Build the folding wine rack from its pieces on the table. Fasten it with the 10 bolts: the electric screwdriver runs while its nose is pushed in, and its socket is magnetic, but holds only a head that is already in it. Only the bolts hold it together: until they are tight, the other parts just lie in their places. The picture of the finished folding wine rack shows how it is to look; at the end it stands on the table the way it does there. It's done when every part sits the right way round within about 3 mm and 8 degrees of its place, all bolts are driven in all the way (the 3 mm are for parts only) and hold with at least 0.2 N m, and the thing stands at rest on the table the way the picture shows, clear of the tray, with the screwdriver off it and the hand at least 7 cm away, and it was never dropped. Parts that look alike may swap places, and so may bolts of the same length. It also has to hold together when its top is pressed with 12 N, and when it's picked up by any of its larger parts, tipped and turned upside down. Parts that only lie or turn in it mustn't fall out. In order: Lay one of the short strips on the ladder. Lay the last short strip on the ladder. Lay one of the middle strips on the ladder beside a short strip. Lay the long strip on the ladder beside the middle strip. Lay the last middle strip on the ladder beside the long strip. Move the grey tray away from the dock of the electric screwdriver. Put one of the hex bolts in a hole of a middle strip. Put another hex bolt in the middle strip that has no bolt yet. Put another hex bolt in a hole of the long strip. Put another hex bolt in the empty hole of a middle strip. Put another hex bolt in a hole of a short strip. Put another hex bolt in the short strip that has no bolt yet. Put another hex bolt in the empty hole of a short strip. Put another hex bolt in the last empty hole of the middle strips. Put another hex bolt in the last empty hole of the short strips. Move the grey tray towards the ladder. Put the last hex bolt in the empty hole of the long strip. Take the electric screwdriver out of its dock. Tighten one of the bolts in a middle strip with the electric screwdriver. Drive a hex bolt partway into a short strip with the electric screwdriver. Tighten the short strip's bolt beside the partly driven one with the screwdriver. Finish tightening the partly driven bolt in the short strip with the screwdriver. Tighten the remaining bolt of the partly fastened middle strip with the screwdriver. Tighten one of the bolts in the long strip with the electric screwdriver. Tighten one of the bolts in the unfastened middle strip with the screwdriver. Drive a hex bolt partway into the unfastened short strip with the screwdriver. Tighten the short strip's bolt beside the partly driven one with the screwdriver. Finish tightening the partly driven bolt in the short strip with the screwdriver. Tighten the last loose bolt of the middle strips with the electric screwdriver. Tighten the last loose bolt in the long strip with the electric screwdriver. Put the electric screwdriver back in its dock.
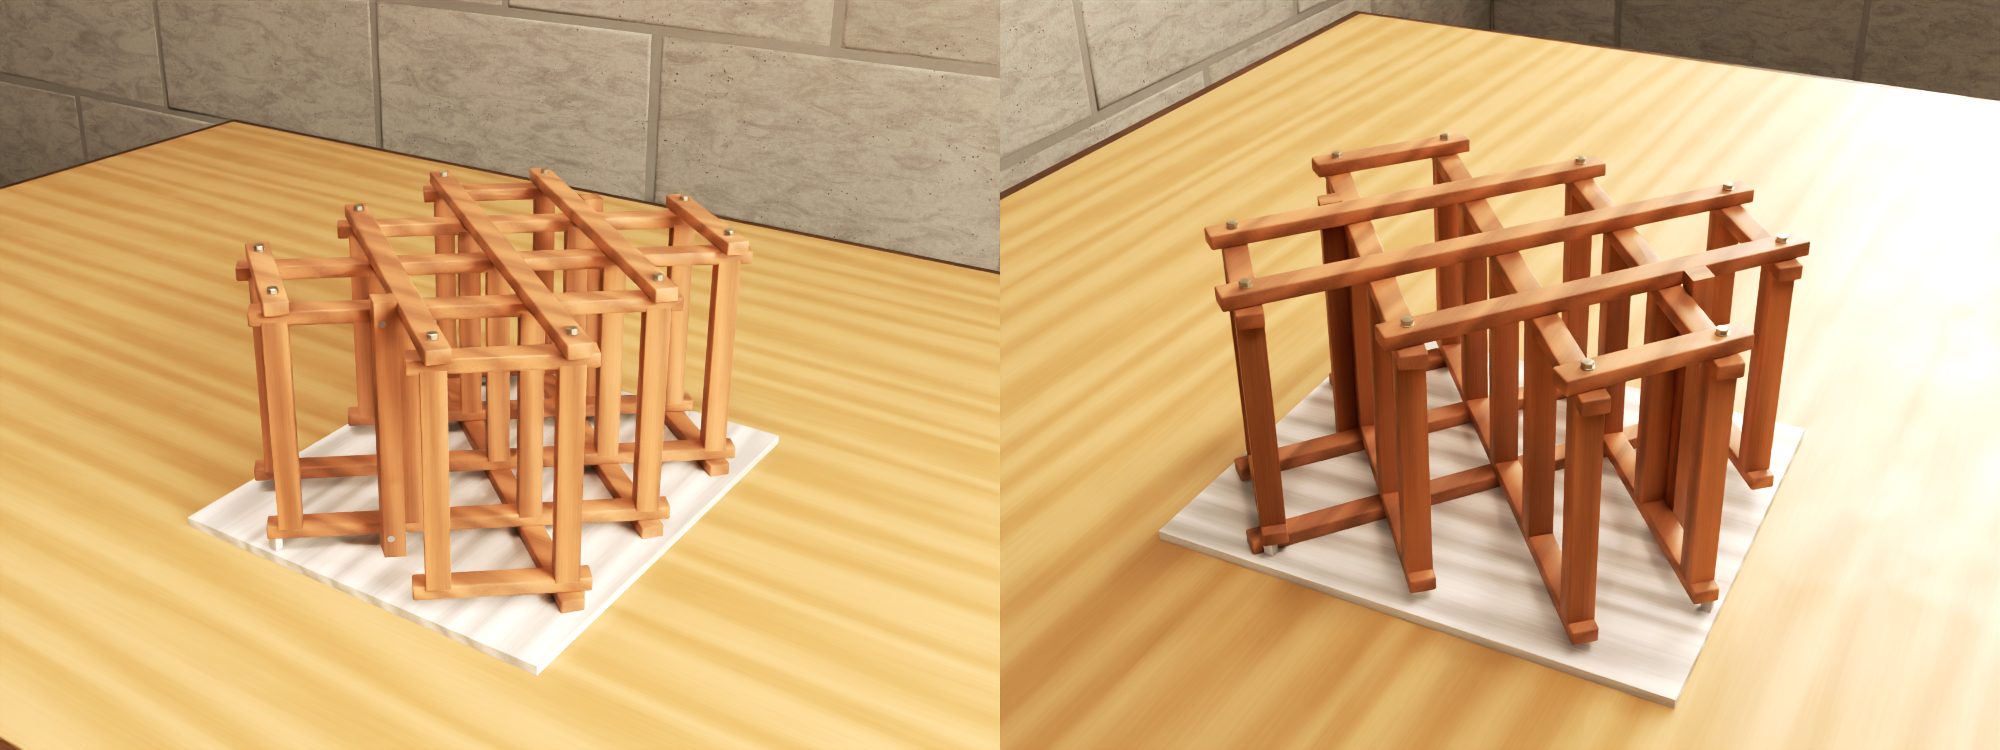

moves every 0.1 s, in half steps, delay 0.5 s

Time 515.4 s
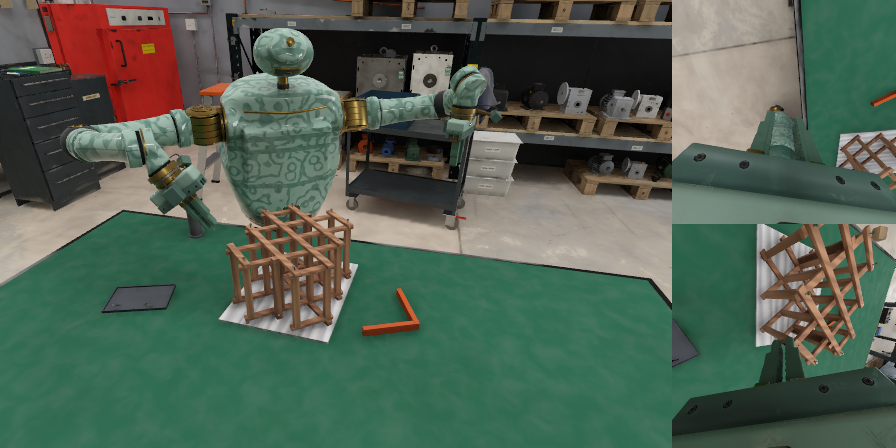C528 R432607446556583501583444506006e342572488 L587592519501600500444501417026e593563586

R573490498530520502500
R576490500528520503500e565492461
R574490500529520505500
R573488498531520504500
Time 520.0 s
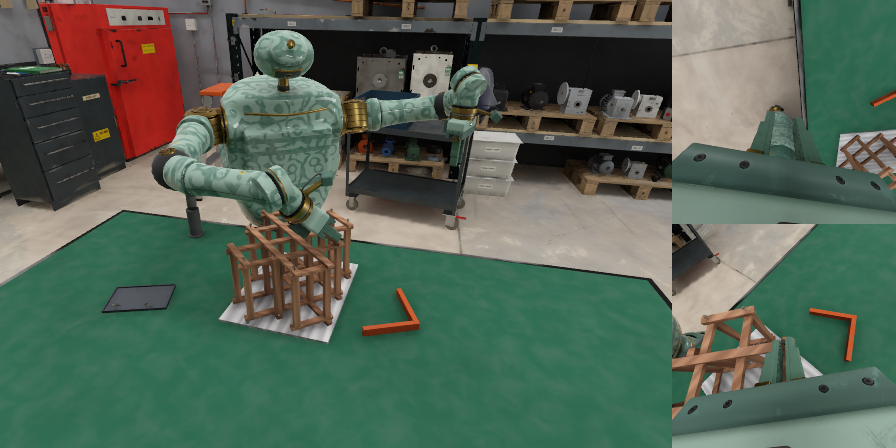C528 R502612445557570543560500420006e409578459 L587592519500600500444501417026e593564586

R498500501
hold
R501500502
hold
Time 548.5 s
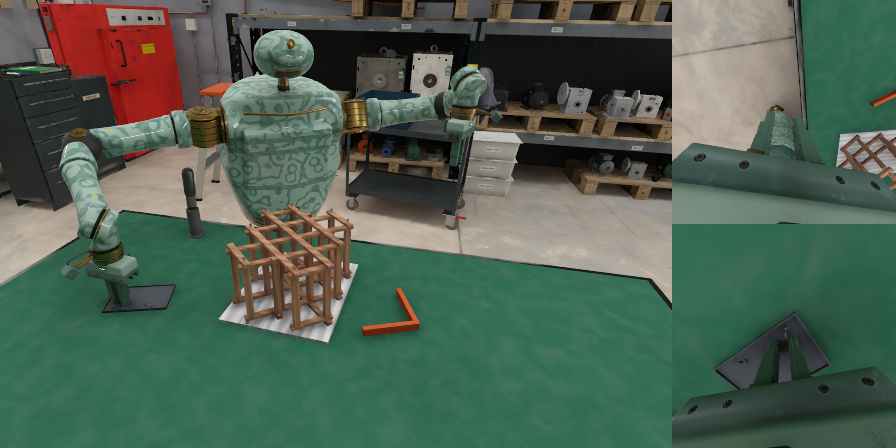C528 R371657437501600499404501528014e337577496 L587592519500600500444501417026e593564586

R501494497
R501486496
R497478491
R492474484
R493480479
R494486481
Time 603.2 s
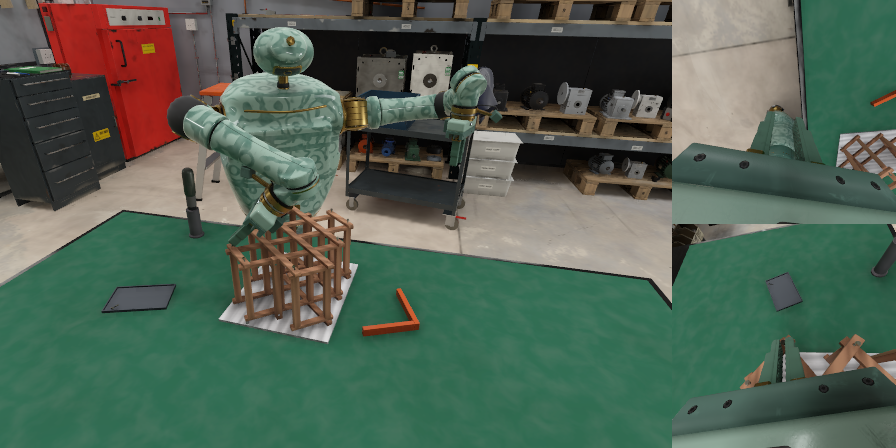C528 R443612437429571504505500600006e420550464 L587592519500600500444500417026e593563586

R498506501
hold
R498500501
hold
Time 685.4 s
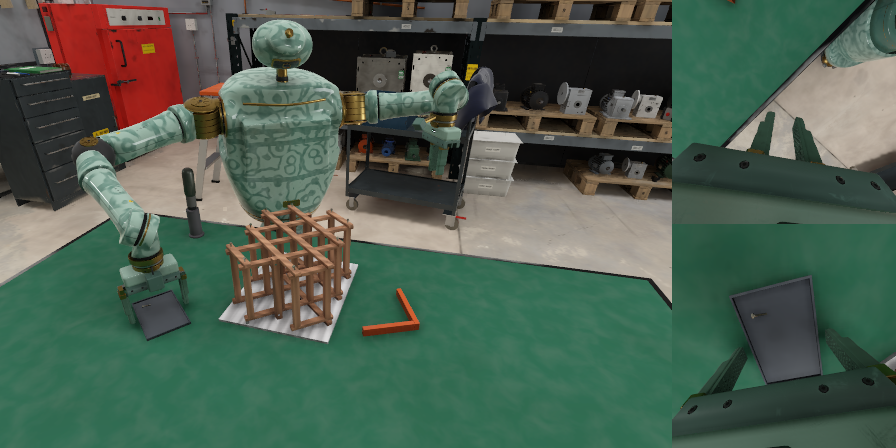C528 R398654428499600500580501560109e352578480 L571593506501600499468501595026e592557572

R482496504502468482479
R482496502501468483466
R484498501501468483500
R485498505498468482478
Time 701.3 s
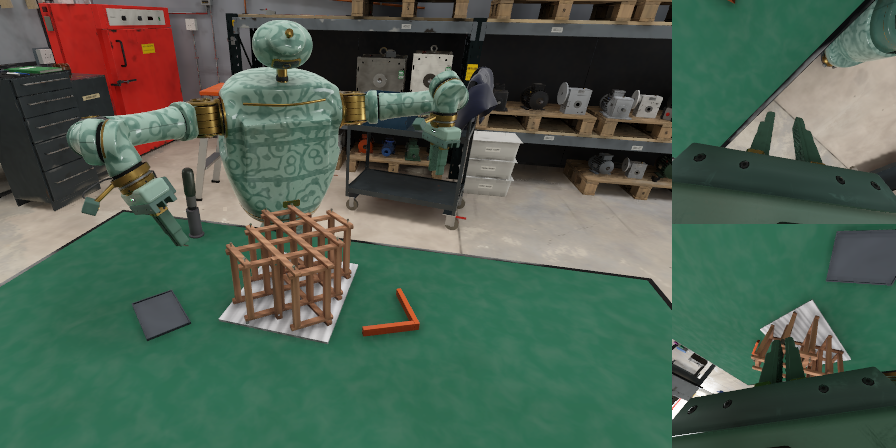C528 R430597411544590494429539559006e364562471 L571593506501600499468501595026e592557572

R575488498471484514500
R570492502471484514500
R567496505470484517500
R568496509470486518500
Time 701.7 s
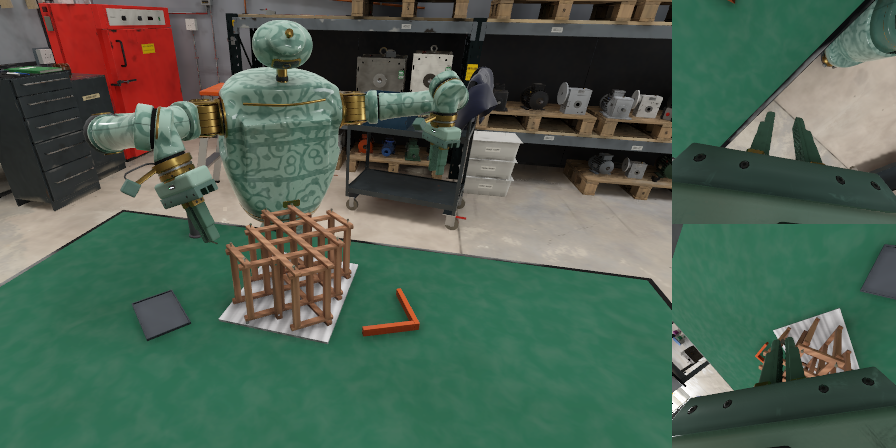C528 R445594408538590479421544543006e371560468 L571593506501600499468501595026e592557572

R568498513473486520500
R566500516474486522500
R563502517474486522500
R563504523474486522500
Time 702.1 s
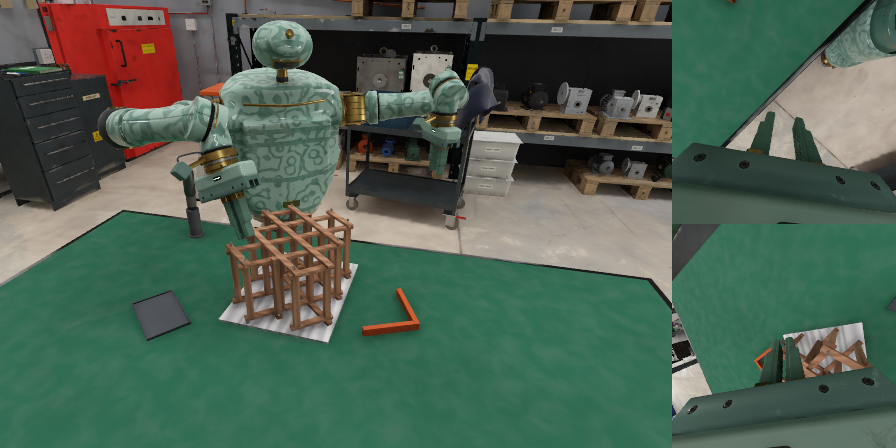C528 R463592407530587462411540521006e384555464 L571593506501600499468501595026e592558572

R561510530476488523500
R558516535476488523500
R555522538478488522500
R549532540482490521500
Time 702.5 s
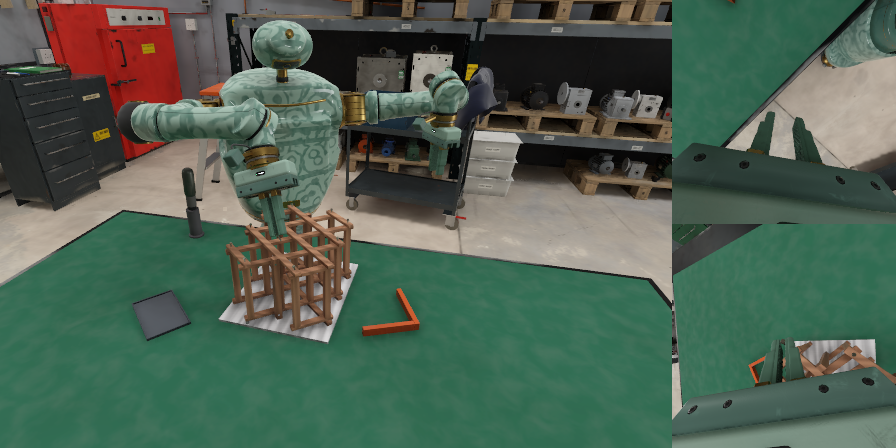C528 R475592410523583449405530506006e394552463 L571593506501600499468501595026e592558572

R543538538485492518500
R529542528489496512500e548498511
R514540516496498506500
R504528507
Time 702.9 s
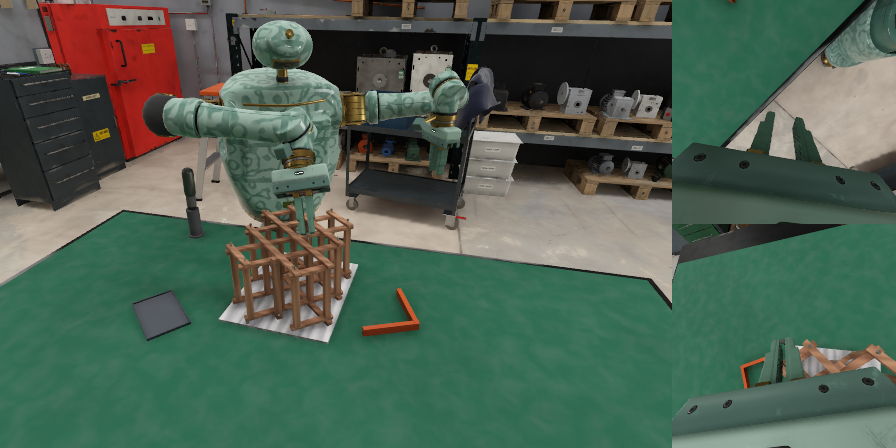C528 R490596417514575435401511492006e411548464 L571593506501600499468501595026e592558572

R499520503
R498510501
hold
hold
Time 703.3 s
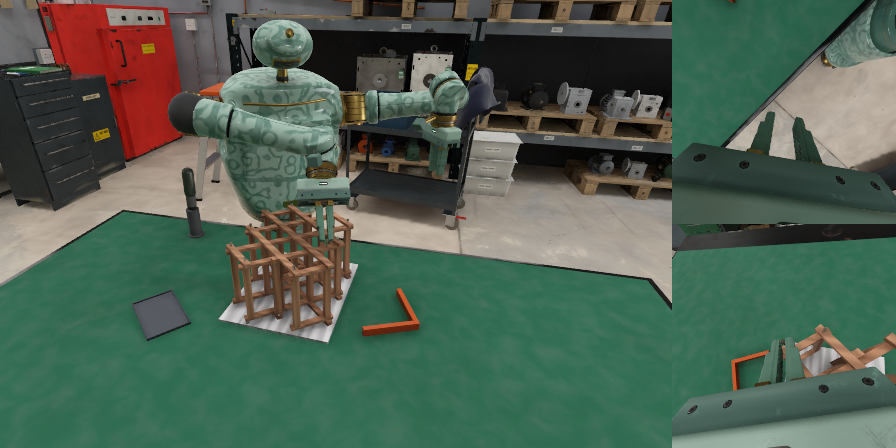C528 R496603423509570430401501488006e420548465 L571593506501600500468501595026e592557572

hold
hold
hold
hold
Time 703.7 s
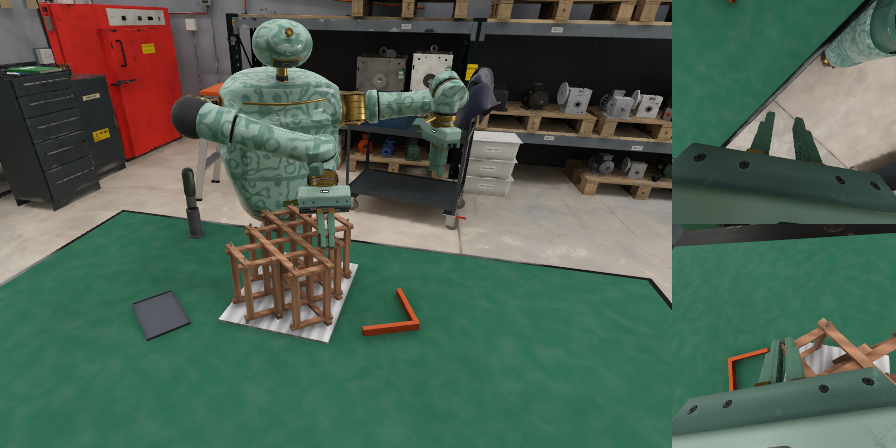C528 R497607423509571430401501487006e422550465 L571593506500600499468501595026e592557572

hold
R500500500
R500504500
R500506500
R497508499
R497508499e505494503
R498510501
R499508503
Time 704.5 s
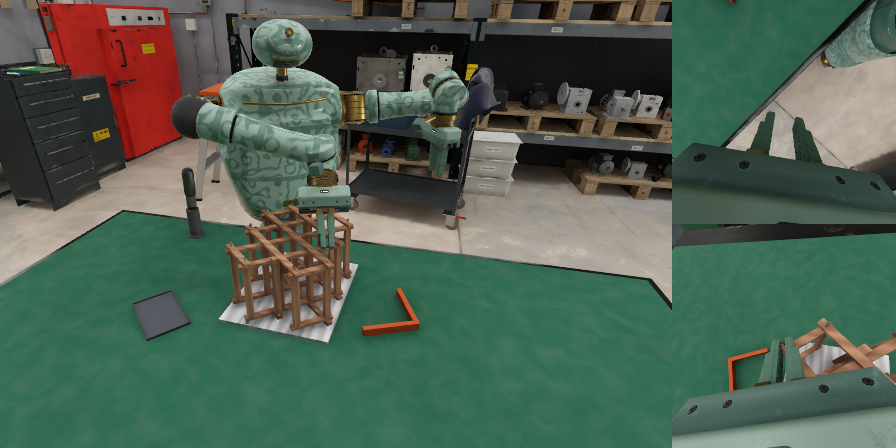C528 R497607423509571430401501487006e422550465 L571593506501600499468501595026e592557572

R499510503
R500508500
R500508500
R498506501
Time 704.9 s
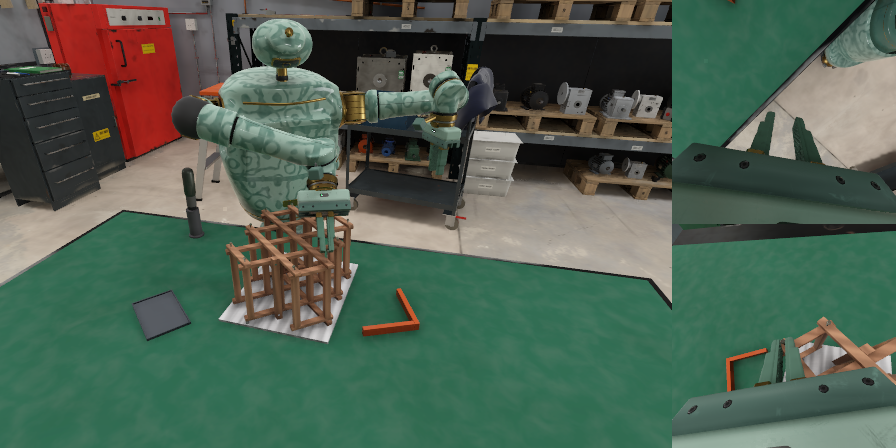C528 R496609423509571430401501487006e422550465 L571593506501600499468501595026e592557572

R498504501
R498502501
R499502503
hold
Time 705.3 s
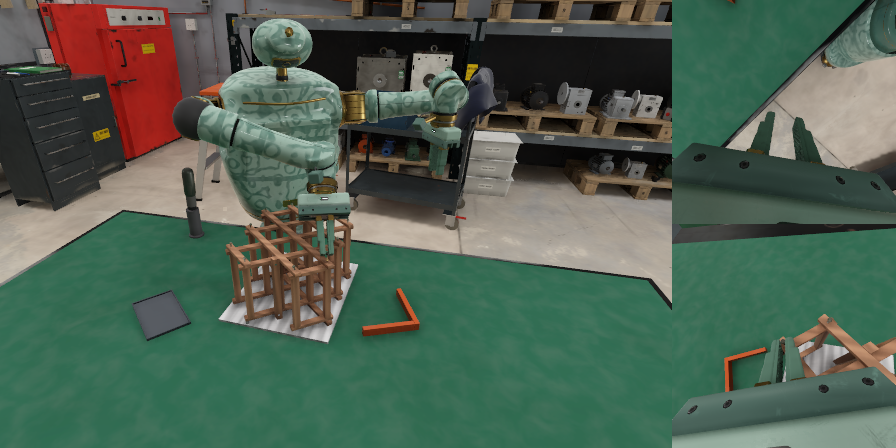C528 R496611423509571430401501487006e422550465 L571593506500600499468501595026e592557572

hold
R497500499
hold
R500498500
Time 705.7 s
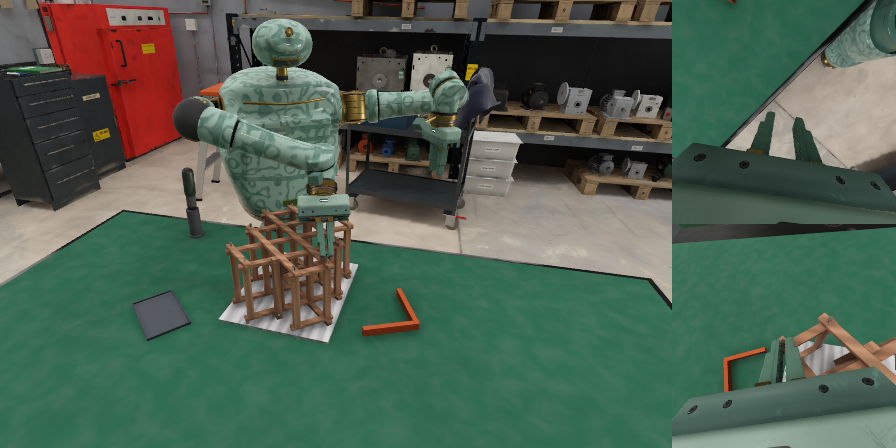C528 R496612423510570430401501487006e422551465 L571593506501600499468501595026e592557573

R502500499
R503500501
R501500502
hold
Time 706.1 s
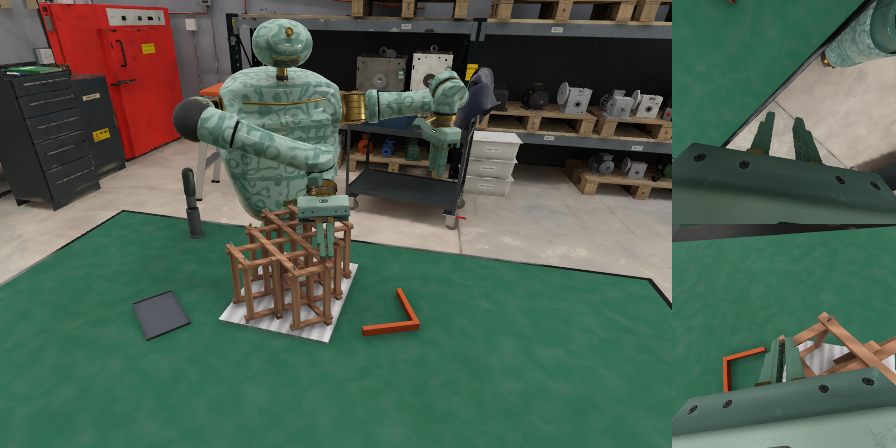C528 R496613423510571430401501487006e422551465 L571593506500600499468501595026e592557572

R498500501
R497500499
hold
R500500500
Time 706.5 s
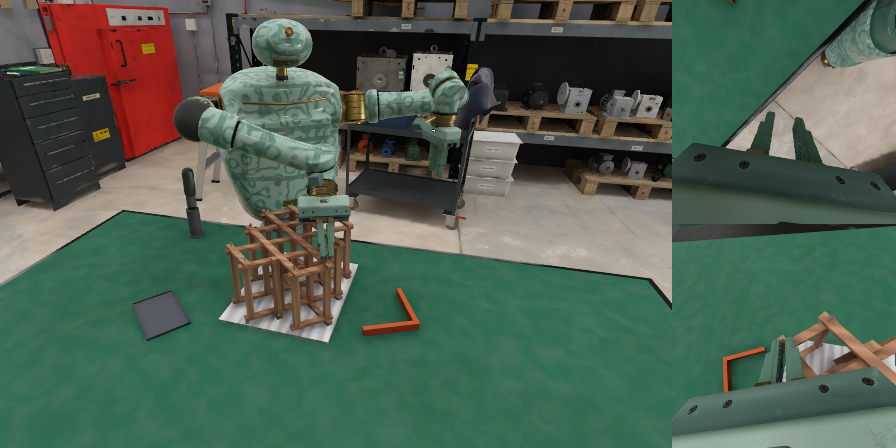C528 R496613423509571430401501487006e423551465 L571593506501600499468501595026e592557572

hold
hold
hold
hold
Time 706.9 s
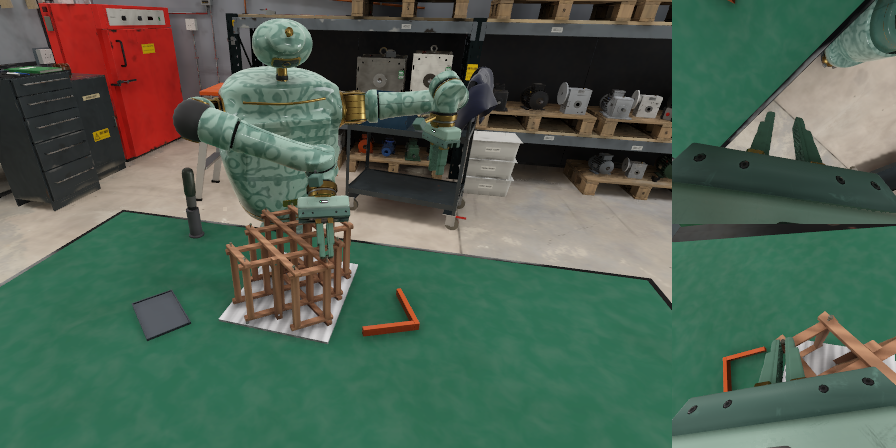C528 R496613423510571430401501487006e422551465 L571593506501600499468501595026e592557573

hold
R500498500500500500514
R500498500500500500507
hold
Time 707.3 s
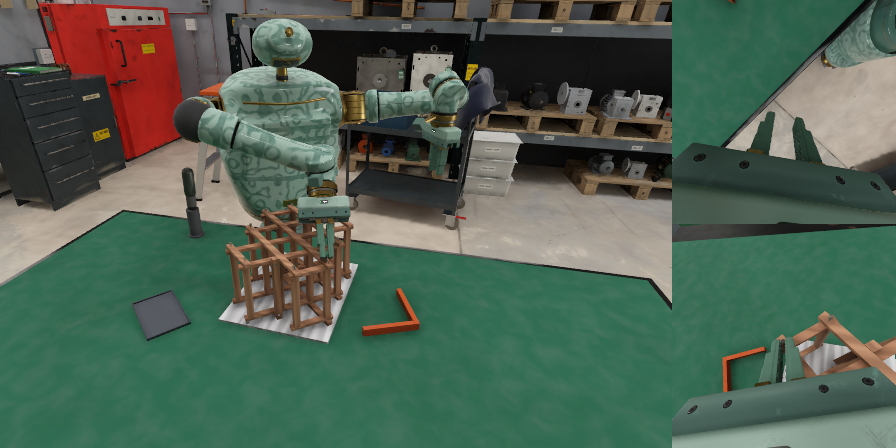C528 R496613423509571430401501487006e423551465 L571593506501600499468501595026e592557573

hold
hold
hold
hold
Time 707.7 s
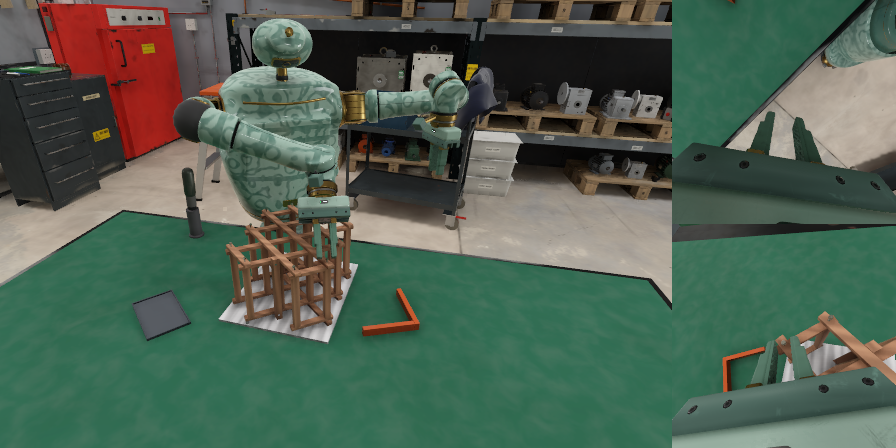C528 R496613423509571430401501487013e423551465 L571593506500600499468501595026e592557572

hold
hold
hold
hold
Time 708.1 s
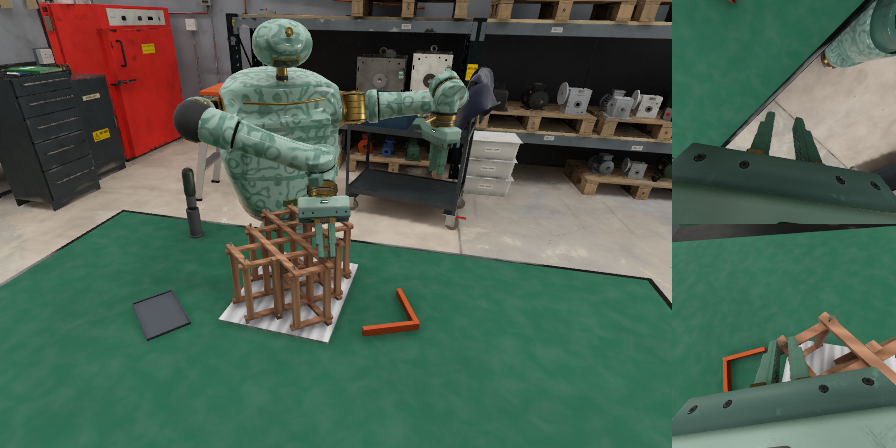C528 R496613423509571430401501487013e423551465 L571593506501600499468501595026e592557572

hold
hold
hold
hold
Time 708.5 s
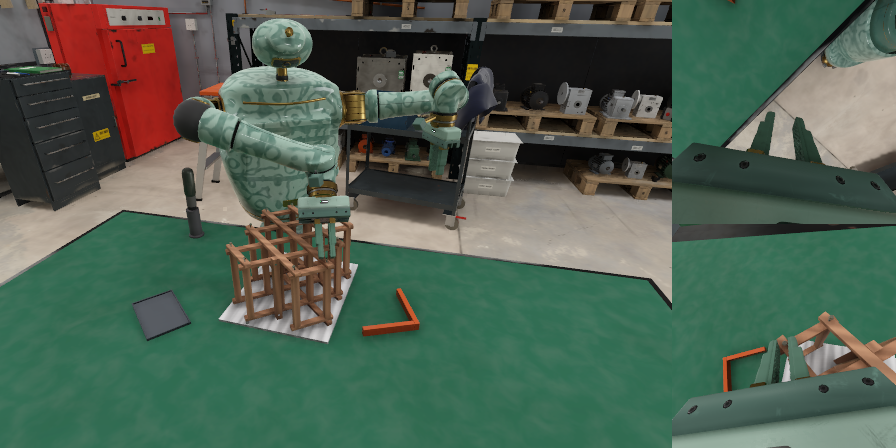C528 R496613423509571430401501487013e423551465 L571593506501600499468501595026e592557573

hold
hold
hold
hold
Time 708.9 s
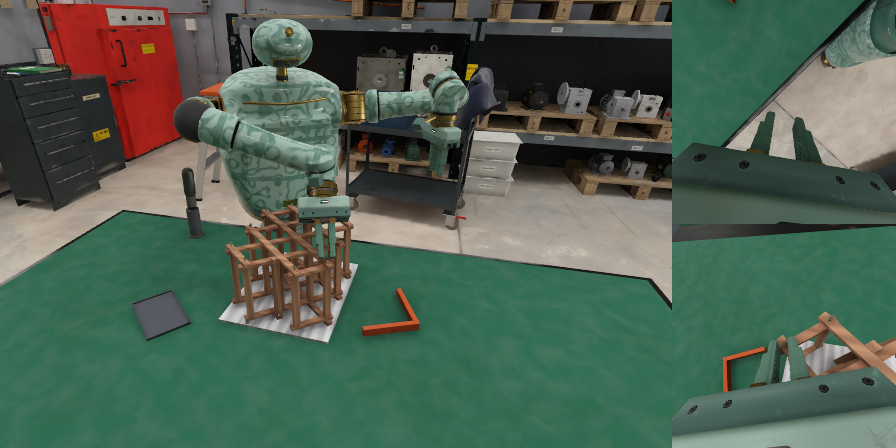C528 R496613423509571430401501487013e423551465 L571593506500600499468501595026e592557573

hold
hold
hold
hold
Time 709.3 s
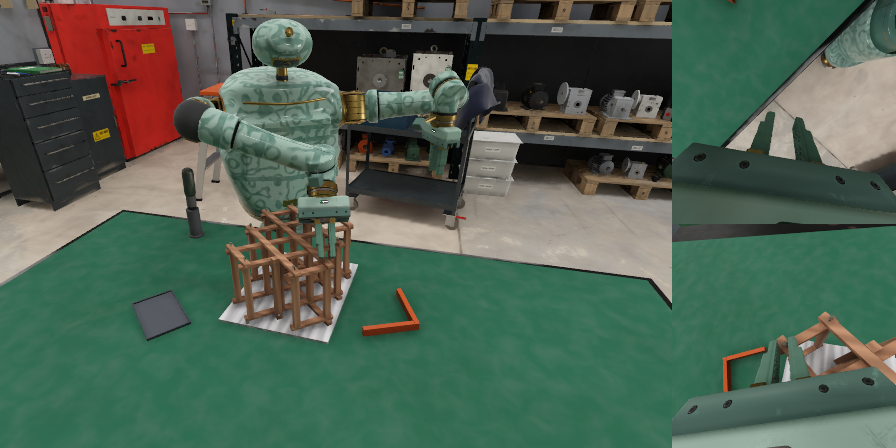C528 R496613423509571430401501487013e423551465 L571593506500600499468501595026e592557573

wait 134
R499496503e506486504 L498494501
R499484503498500501500e508470510 L499486503
R499470503e507460515 L499472503
R499460503e504452518 L499460503e493462504
R499450503e505444521 L497452503e491452505
R499446503e505440521 L499446503e492446507
R498436501e504432524 L501438502e489436506
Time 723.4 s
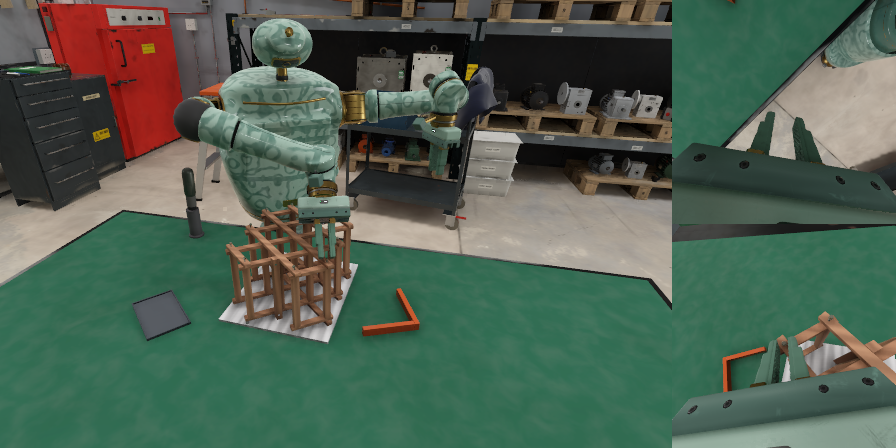C528 R496612423509571430401500487013e423548466 L571593506500600499468501595026e592556573

R498432501e505428526 L501432502e489430506
R499428503e505426526 L498428501e489426506
R499428503e506428523 L498428501e489426504
R500430500e505430521 L500430500e491428503
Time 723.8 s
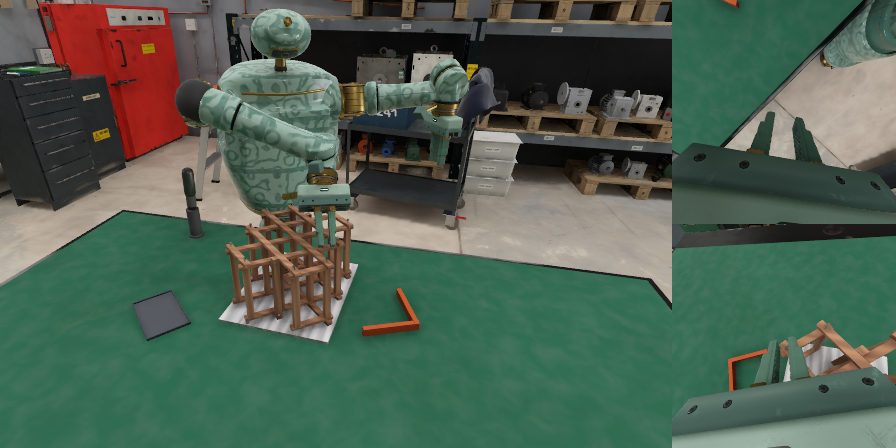C528 R496605423509570429401500487013e424540469 L571585506500600499468501595026e591549573

R500434500e506434519 L500434500e491432505
R500438500e505436515 L500438500e492434503
R498446501e506444511 L500446500e496442501
R500456500e507450508 L500454500e498452501
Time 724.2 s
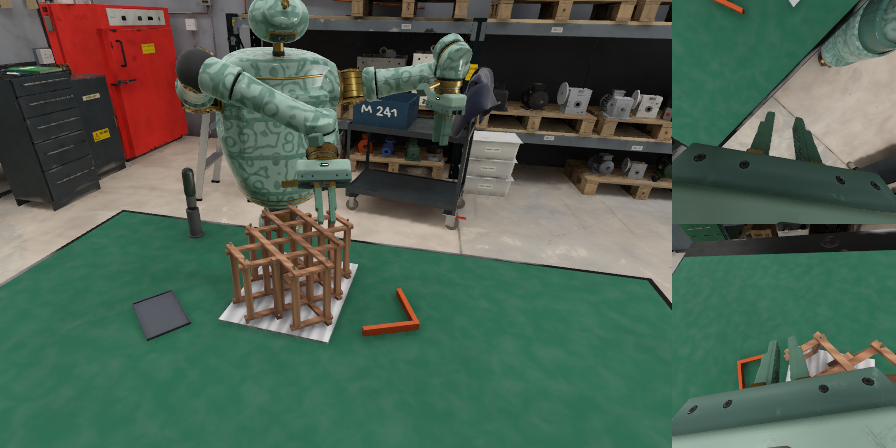C528 R496590423509570429401500487013e425525475 L571571507500600499468501595026e588534574

R500466500e506458504 L500464500e500462500
R500476500e504470501 L500476500
L500488500
Re503490497
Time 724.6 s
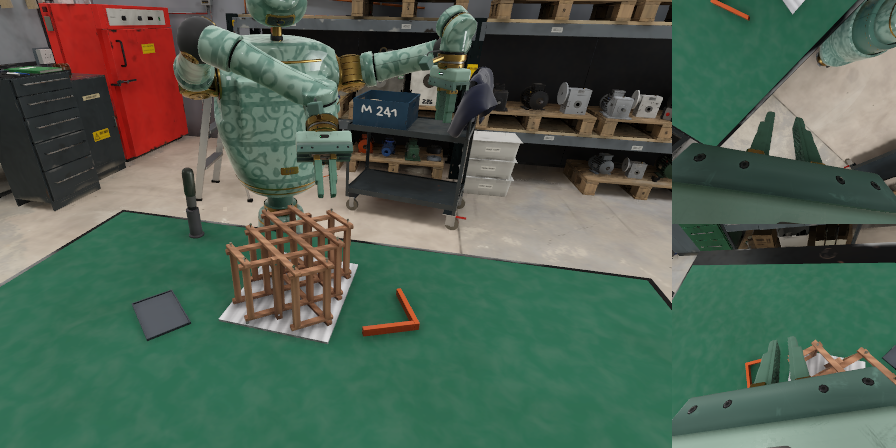C528 R496576423509570429401500487013e426511480 L571557506500600500468500595026e586519575

Le503506497
hold
L499502503
hold
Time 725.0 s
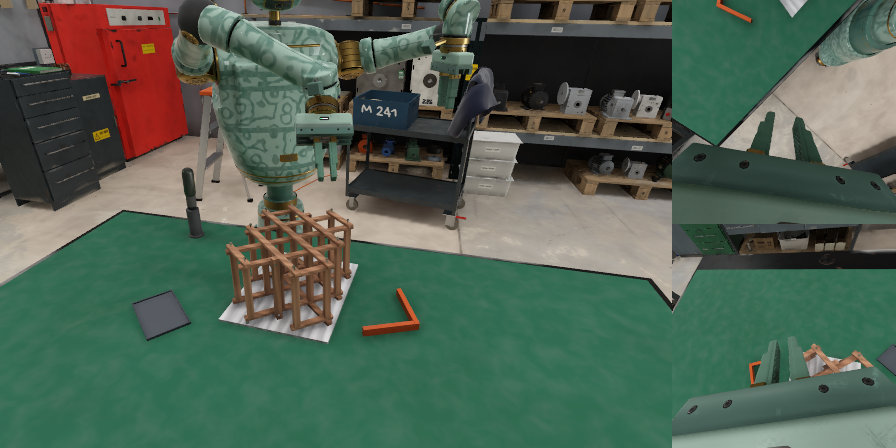C528 R496568423509570430401500487013e427502482 L571549506500600500468500595026e584510575

hold
hold
hold
hold
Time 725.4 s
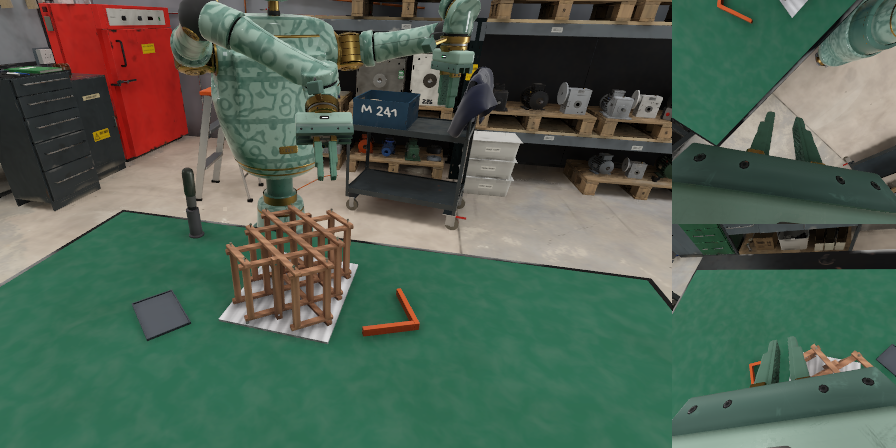C528 R496568423509570430401500487013e428501482 L571549506500600500468500595026e585510575

hold
hold
hold
hold
hold
